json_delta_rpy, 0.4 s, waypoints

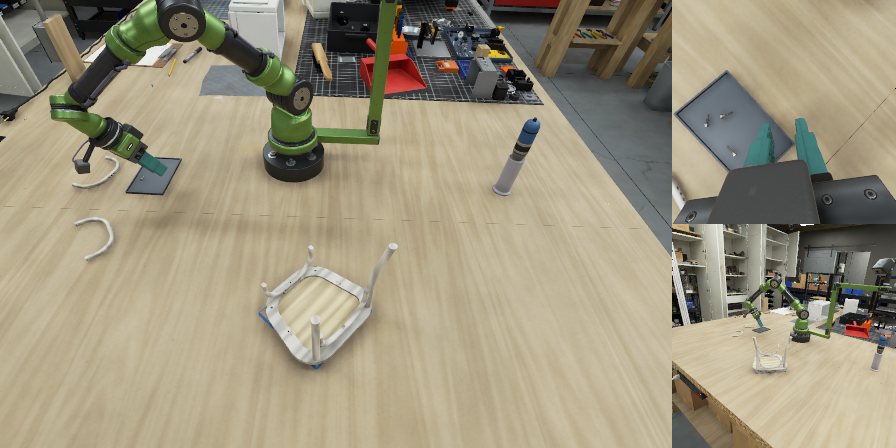R 125 -327 70, -29 39 -87, 56 81 18, 26. Camera 835 110 656, -68 1 -73, -2 100 3

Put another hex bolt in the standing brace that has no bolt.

{"arm": {"position": {"x": -72.5, "y": -59.7, "z": -5.2}, "rotation": {"roll": 3.8, "pitch": 20.4, "yaw": -9.2}}}
